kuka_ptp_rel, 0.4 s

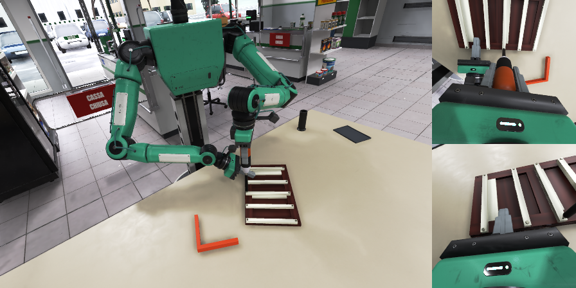R joints 31 26 -70 96 -148 27 6, 533 66 21, 43 73 -53, 87 -50 0, 0. L joints 59 9 -58 84 54 -109 112, 610 -3 197, 1 0 -100, 79 -61 1, 35. Torso joints 694. Base. Camera 1122 -288 643, -79 28 -55, 40 91 -11

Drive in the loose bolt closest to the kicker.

R: PTP_REL {A1 -0.03, A2 -0.02, A3 -0.03, A4 -0.10, A5 -0.01, A6 -0.10, A7 -0.03}
L: PTP_REL {A1 1.86, A2 1.28, A3 -3.32, A4 -0.03, A5 2.99, A6 2.38, A7 1.46}
L: GRIP(25.9)
